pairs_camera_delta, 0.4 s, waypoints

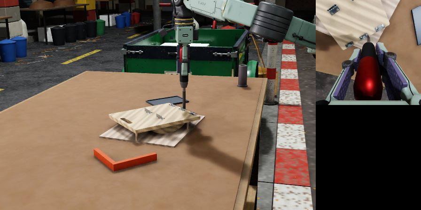R 89 -124 1492, 1 96 29, -4 -28 96, 29. Base. Camera 483, -2 -96 -28

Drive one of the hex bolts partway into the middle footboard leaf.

position x=-2 y=-1 z=-2 rotation rx=-0.5 ry=-0.1 rz=+0.4 grip=-14 | base forward=+0 left=+0 turn_left=+0.0
